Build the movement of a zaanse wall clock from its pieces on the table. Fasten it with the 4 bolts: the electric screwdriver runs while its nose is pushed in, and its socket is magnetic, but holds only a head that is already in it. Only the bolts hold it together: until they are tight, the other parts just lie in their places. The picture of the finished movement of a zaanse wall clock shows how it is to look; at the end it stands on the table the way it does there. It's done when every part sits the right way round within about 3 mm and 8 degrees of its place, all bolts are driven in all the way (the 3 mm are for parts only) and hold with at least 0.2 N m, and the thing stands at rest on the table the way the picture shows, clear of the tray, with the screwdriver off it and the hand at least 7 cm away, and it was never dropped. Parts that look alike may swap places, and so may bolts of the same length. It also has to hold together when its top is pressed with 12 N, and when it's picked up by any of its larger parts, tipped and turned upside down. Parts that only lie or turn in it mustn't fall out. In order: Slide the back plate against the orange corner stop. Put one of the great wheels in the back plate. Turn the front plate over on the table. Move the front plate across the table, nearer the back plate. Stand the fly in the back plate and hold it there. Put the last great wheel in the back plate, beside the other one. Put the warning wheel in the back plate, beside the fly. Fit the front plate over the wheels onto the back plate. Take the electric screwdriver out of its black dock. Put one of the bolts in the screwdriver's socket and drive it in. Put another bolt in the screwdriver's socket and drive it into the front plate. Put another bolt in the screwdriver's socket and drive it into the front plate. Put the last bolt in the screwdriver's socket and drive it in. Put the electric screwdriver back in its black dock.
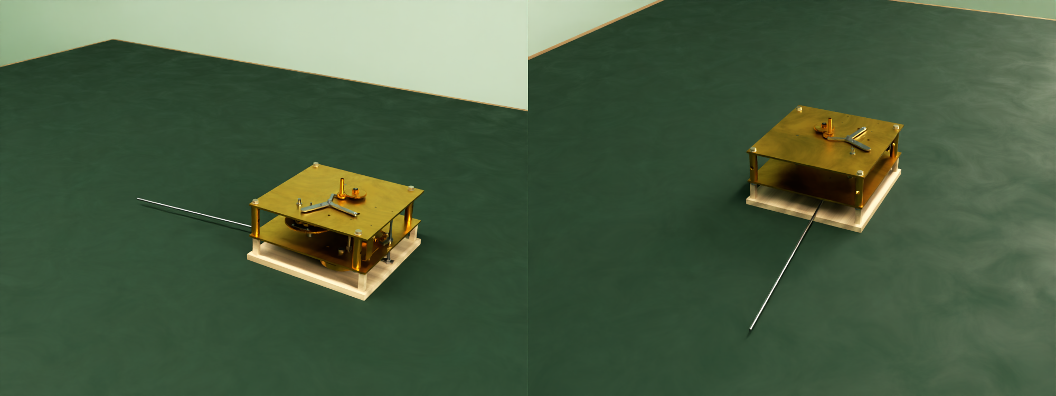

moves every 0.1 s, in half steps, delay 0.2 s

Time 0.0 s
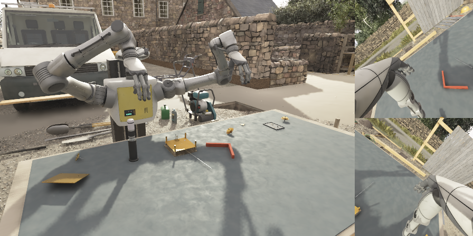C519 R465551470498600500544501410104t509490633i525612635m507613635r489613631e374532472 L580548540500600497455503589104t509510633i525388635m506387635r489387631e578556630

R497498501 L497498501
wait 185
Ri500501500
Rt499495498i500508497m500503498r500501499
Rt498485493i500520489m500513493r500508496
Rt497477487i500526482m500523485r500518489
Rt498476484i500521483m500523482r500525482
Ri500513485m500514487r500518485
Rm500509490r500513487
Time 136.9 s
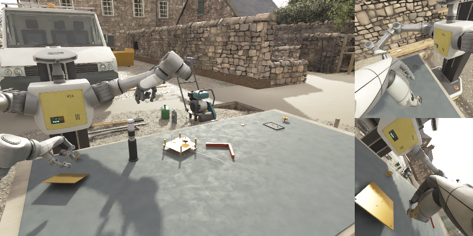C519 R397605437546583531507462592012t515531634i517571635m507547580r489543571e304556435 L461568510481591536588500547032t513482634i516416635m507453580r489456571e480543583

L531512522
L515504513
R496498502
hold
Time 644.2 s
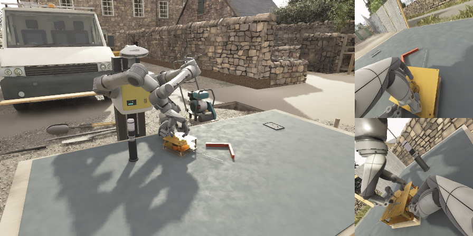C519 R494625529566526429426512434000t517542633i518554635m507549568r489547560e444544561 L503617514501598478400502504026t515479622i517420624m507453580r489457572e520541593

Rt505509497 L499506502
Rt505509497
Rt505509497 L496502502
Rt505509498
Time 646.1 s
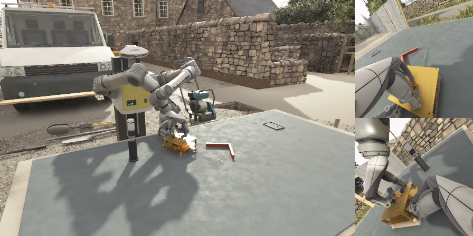C519 R494625529566526429426512434000t517542633i518554635m507549568r489547560e444544561 L503619514501598478400502504016t516472622i518425623m507453580r489457572e520542593

Rt505509497 Lt500496499m500500496r500500497
Rt505508497 Lm500500497r500500497
Rt505508497 Lm500500497r500500497
Rt505508497 Lm500500497r500499497
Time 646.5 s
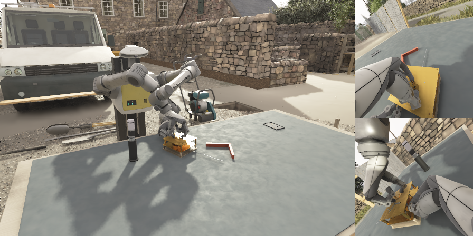C519 R494625529566526429426511434000t517542634i518554635m507549568r489547560e444544561 L503619514501598478400502504015t516471622i518427623m507453576r489457568e520542593

Rt505509498 Lm500500497
Rt505509498 Lm500499498r500499498
Rt505509498 Lr500499498
Rt505509497 Lm500499499r500499499
Rt505509497
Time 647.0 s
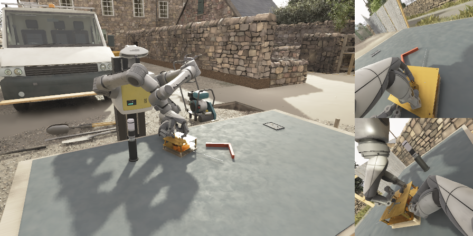C519 R494625529566526429426512434000t517542634i518554635m507549568r489547560e444544561 L503619514501598478400502504015t516471622i518427623m507453572r489456564e520542593

Rt505509497
Rt505508497
Rt505508497
Rt505508497
Rt505509497
Rt505509497
Rt505509497
Rt505509497
Rt505509497
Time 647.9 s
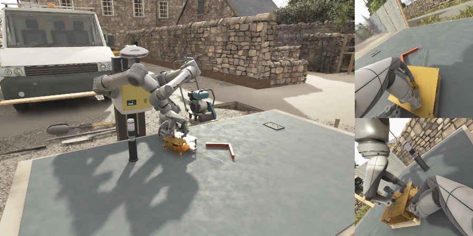C519 R494625529566526429426512434000t517542633i518554635m507549568r489547560e444544561 L503619514501598478400502504016t516471622i518427623m507452571r489455563e520542593

Rt505509497
Rt505509497
Rt505509497
Rt505509497
Rt505509497
Rt505509497
Rt505509497
Rt505509497
Rt505509497
Rt505509497
Rt505509497
Rt505509497
Rt505509497
Rt505509497
Rt505509497
Rt505509497
Rt505509497
Rt505509497
Rt505509497
Rt505509497
Rt505509497
Rt505509497
Rt505509497
Rt505509497
Rt505509497
Rt505509497
Rt505509497
Rt505509497
Rt505509497
Rt505509497
Rt505509497
Rt505509497
Rt505509497
Rt505509497
Rt505509497
Rt505509497
Rt505509497
Rt505509497
Rt505509497
Rt505509497
Rt505509497
Rt505508497
Rt505508497
Rt505508498 L497500501
Rt505509498 L497498501
Rt505509498
Rt505509497 Li500505499
Rt505509497
Rt505509497
Rt505508497 L499500502t500496500
Rt505508497 Lt500496500
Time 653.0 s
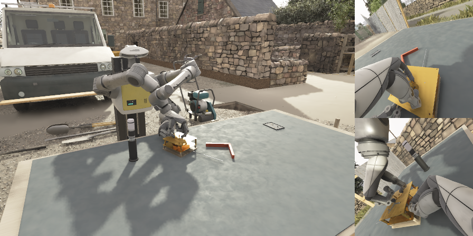C519 R494625529566526429426512434000t517542634i518554635m507549568r489547560e444544561 L503619514501598478400502504015t516471622i518427623m507452571r489455563e520542593

Rt505508497
Rt505509497 Lt500496499
Rt505509497 Lt500496499
Rt505509497 Lt500496499
Rt505509497 Lt500496499
Rt505509497
Rt505509497
Rt505509497
Rt505509497
Rt505509497
Rt505509497 Lt500496500
Rt505509497
Rt505509497
Rt505509497 Lt500496499
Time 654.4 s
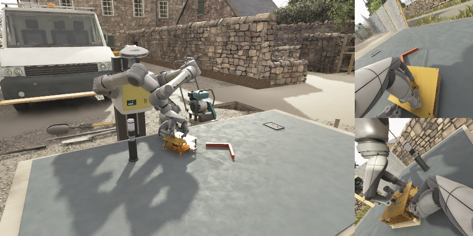C519 R494625529566526429426512434000t517542633i518554635m507549568r489547560e444544561 L503619514501598478400502504015t516471622i518427624m507452571r489455563e520542593

Rt505509497 Lt500496499
Rt505509498 Lt500496499
Rt505509498 Lt500496499
Rt505509497 Lt500496499
Rt505509497 Lt500496499
Rt505509497
Rt505508497
Rt505508497
Rt505509497
Rt505509497 Lt500496500
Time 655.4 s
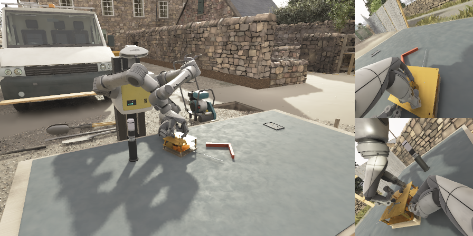C519 R494625529566526430426512434000t517542634i518554635m507549568r489547560e444544561 L503619514501598478400502504015t516471622i518427624m507452571r489455563e520542593

Rt505509497 L499498502
Rt505509497
Rt505509497 Lt500496499
Rt505509497 Lt500496499i501505498
Rt505509497 Lt500496499
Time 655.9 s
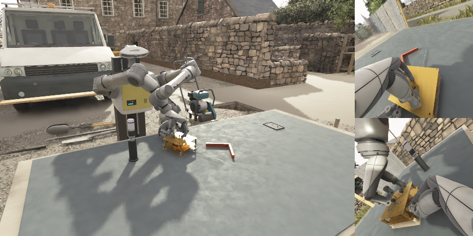C519 R494625529566526429426512434000t517542633i518554635m507549568r489547560e444544561 L503618514501598478400502504015t516470622i518427624m507452571r489455563e520542593

Rt505509497 Lt500496499
Rt505509497 Lt500496499
Rt505509497 Lt500496499
Rt505509497 Lt500496499
Rt505509497 Lt500496499
Rt505509497 Lt500496499
Rt505509497 Lt500496499
Rt505509497 Lt500496499
Rt505509497 Lt500496499
Rt505509497 Lt500496499
Rt505509497 Lt500496499
Rt505509497 Lt500496499
Rt505509497 Lt500496499
Rt505509497 L497498501t500496499
Rt505509497 Lt500496499
Rt505509497 Lt500496499
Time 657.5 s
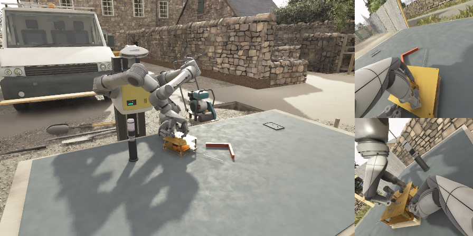C519 R494625529566526429426512434000t517542633i518554635m507549568r489547560e444544561 L503619514501598478400502504015t516471622i518427624m507452571r489455563e520542593

Rt505509497 Lt500496499
Rt505509498 Lt500496499
Rt505509498 Lt500496499
Rt505509497 Lt500496499
Rt505509497 Lt500496499
Rt505508497 Lt500496499
Rt505508497 Lt500496499
Rt505508497 Lt500496499
Rt505509497 Lt500496499
Rt505509497 Lt500496499
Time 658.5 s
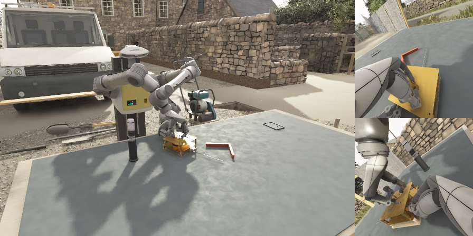C519 R494625529566526429426512434000t517542634i518554635m507549568r489547560e444544561 L503619514501598478400502504015t516471622i518427624m507452571r489455563e520542593

Rt505509497 Lt500496499
Rt505509497 Lt500496499
Rt505509497 Lt500496499
Rt505509497 Lt500496499
Rt505509497 Lt500496499
Rt505509497 Lt500496499
Rt505509498 Lt500496499
Rt505509498 Lt500496499
Rt505509497 Lt500496499
Rt505509497 Lt500496499
Rt505509497 Lt500496499
Rt505508497 Lt500496499
Rt505508497 Lt500496499
Rt505508497 Lt500496499
Rt505509497 Lt500496499
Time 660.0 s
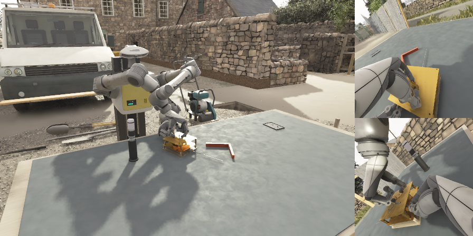C519 R494625529566526429426512434000t517542634i518554635m507549568r489547560e444544561 L503619514501598478400502504015t516471622i518427624m507452571r489455563e520542593

Rt505509497 Lt500496499
Rt505509497 Lt500496499
Rt505509497 Lt500496499
Rt505509497 Lt500496499
Rt505509497 Lt500496499
Rt505509497 Lt500496499
Rt505509497 Lt500496499
Rt505509498 Lt500496499
Rt505509498 Lt500496499
Rt505509497 Lt500496499
Rt505509497 Lt500496499
Rt505509497 Lt500496499
Rt505508497 Lt500496499
Rt505508497 Lt500496499
Rt505508497 Lt500496499
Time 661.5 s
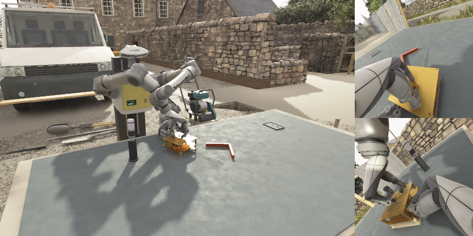C519 R494625529566526429426512434000t517542634i518554635m507549568r489547560e444544561 L503619514501598478400502504015t516471622i518427624m507452571r489455563e520542593

Rt505509497 Lt500496499
Rt505509497 Lt500496499
Rt505509497 Lt500496499
Rt505509497 Lt500496499
Rt505509497 Lt500496499
Rt505509497 Lt500496499
Rt505509497 Lt500496499
Rt505509497 Lt500496499
Rt505509498 Lt500496499
Rt505509498 Lt500496499
Rt505509497 Lt500496499
Rt505509497 Lt500496499
Rt505509497 Lt500496499
Rt505508497 Lt500496499
Rt505508497 Lt500496499
Rt505509497 Lt500496499
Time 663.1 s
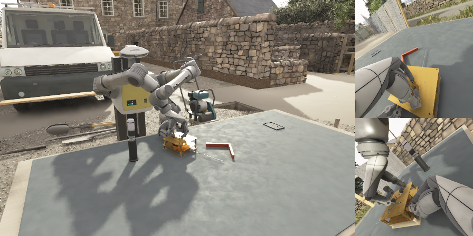C519 R494625529566526429426512434000t517542634i518554635m507549568r489547560e444544561 L503619514501598478400502504015t516471622i518427624m507452571r489455563e520542593

Rt505509497 Lt500496499
Rt505509497 Lt500496499
Rt505509497 Lt500496499
Rt505509497 Lt500496499
Rt505509497 Lt500496499
Rt505509497 Lt500496499
Rt505509497 Lt500496499
Rt505509497 Lt500496499
Rt505509497 Lt500496499
Rt505509497 Lt500496499
Rt505509497 Lt500496499
Rt505509497 Lt500496499
Rt505509497 Lt500496499
Rt505509497 Lt500496499
Rt505509497 Lt500496499
Rt505509497 Lt500496499
Rt505509497 Lt500496499
Rt505509497 Lt500496499
Rt505509497 Lt500496499
Rt505509497 Lt500496499
Rt505509497 Lt500496499
Rt505509497 Lt500496499
Rt505509497 Lt500496499
Rt505509497 Lt500496499
Rt505509497 Lt500496499
Rt505509497 Lt500496499
Rt505509497 Lt500496499
Rt505509497 Lt500496499
Rt505509497 Lt500496499
Rt505509497 Lt500496499
Rt505509497 Lt500496499
Rt505509498 Lt500496499
Rt505509498 Lt500496499
Rt505509497 Lt500496499
Rt505509497 Lt500496499
Rt505509497 Lt500496499
Rt505508497 Lt500496499
Rt505508497 Lt500496499
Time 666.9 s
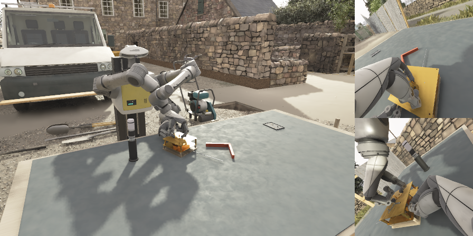C519 R494625529566526429426512434000t517542634i518554635m507549568r489547560e444544561 L503619514501598478400502504015t516471622i518427624m507452571r489455563e520542593

Rt505508497 Lt500496499
Rt505509497 Lt500496499
Rt505509497 Lt500496499
Rt505509497 Lt500496499
Rt505509497 Lt500496499
Rt505509497 Lt500496499
Rt505509497 Lt500496499
Rt505509497 Lt500496499
Rt505509497 Lt500496499
Rt505509497 Lt500496499
Rt505509497 Lt500496499
Rt505509498 Lt500496499
Rt505509498 Lt500496499
Rt505509497 Lt500496499
Rt505509497 Lt500496499
Rt505509497 Lt500496499
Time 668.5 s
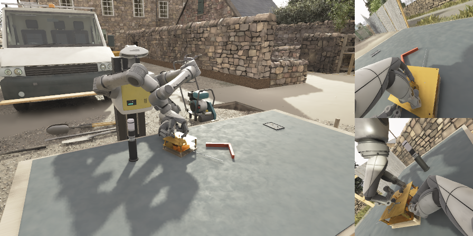C519 R494625529566526430426512434000t517542634i518554635m507549568r489547560e444544561 L503619514501598478400502504015t516471622i518427624m507452571r489455563e520542593

Rt505508497 Lt500496499
Rt505508497 Lt500496499
Rt505508497 Lt500496499
Rt505509497 Lt500496499
Rt505509497 Lt500496499
Rt505509497 Lt500496499
Rt505509497 Lt500496499
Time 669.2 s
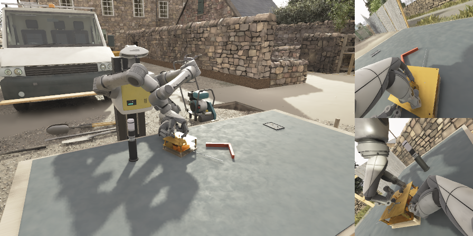C519 R494625529566526429426512434000t517542634i518554635m507549568r489547560e444544561 L503619514501598478400502504015t516471622i518427624m507452571r489455563e520542593

Rt505509497 Lt500496499
Rt505509497 Lt500496499
Rt505509497 Lt500496499
Rt505509497 Lt500496499
Rt505509497 Lt500496499
Rt505509497 Lt500496499
Rt505509498 Lt500496499
Rt505509498 Lt500496499
Rt505509497 Lt500496499
Rt505509497 Lt500496499
Rt505509497 Lt500496499
Rt505508497 Lt500496499
Rt505508497 Lt500496499
Rt505509497 Lt500496499
Rt505509497 Lt500496499
Rt505509497 Lt500496499
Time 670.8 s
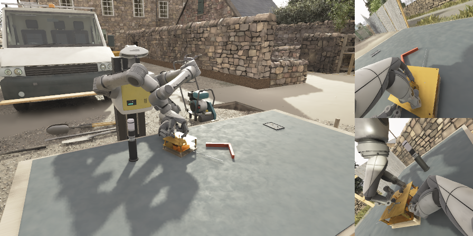C519 R494625529566526429426512434000t517542633i518554635m507549568r489547560e444544561 L503619514501598478400502504015t516471622i518427624m507452571r489455563e520542593

Rt505509497 Lt500496499
Rt505509497 Lt500496499
Rt505509497 Lt500496499
Rt505509497 Lt500496499
Rt505509497 Lt500496499
Rt505509497 Lt500496499
Rt505509497 Lt500496499
Rt505509497 Lt500496499
Rt505509497 Lt500496499
Rt505509497 Lt500496499
Rt505509497 Lt500496499
Rt505509497 Lt500496499
Rt505509497 Lt500496499
Rt505509497 Lt500496499
Rt505509497 Lt500496499
R499496502501500503500t505509497 Lt500496499
R499496502501500506500t505509497 Lt500496499
R500496500502500508500t505509497 Lt500496499
R500496500503500509500t505509498 Lt500496499
R500496500503500509500t505508498 Lt500496499
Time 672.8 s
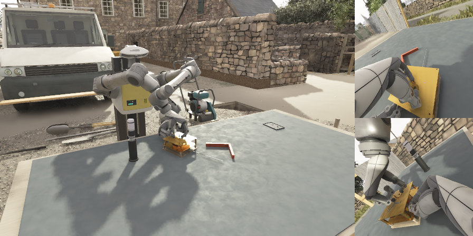C519 R494624529565528430425510434000t517542633i518554635m507549568r489547560e444543561 L503619514501598478400502504015t516471622i518427624m507452571r489455563e520542593

R502496501502500508500t505509497 Lt500496499
R502496501502500508500t505509497 Lt500496499
R502496501502500508500t505509497 Lt500496499
Rt505508498i502489496 Lt500496499
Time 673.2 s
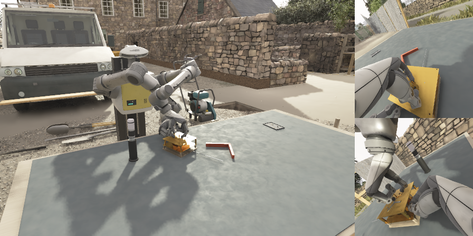C519 R494624529563533430425506435000t517542634i518554635m507549568r489547560e443542561 L503619514501598478400502504015t516471622i518427624m507452571r489455563e520542593

R499498502502500501500t505508498 Lt500496499
Rt505508498 Lt500496499
Rt505508497 Lt500496499
Rt505508497 Lt500496499
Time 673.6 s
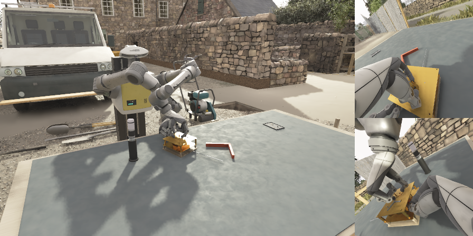C519 R494624529562536431424504435000t517542634i519554635m507549568r489547560e443541562 L503619514501598478400502504015t516471622i518427624m507452571r489455563e520542593

Rt505508497 Lt500496499
Rt505508497 Lt500496499
Rt505508498 Lt500496499
Rt505508498 Lt500496499
Rt505508498 Lt500496499
Rt505509497 Lt500496499
Rt505509497 Lt500496499
Rt505509497 Lt500496499
Rt505508497 Lt500496499
Rt505508497 Lt500496499
Rt505508497 Lt500496499
Rt505508498 Lt500496499
Rt505508498 Lt500496499
Rt505509498 Lt500496499
Rt505509497 Lt500496499
Rt505509497 Lt500496499
Rt505509497 Lt500496499
Rt505508497 Lt500496499
Rt505508497 Lt500496499
Rt505508497 Lt500496499
Rt505509497 Lt500496499
Rt505509498 Lt500496499
Rt505509498 Lt500496499
Rt505509497 Lt500496499
Rt505509497 Lt500496499
Rt505509497 Lt500496499
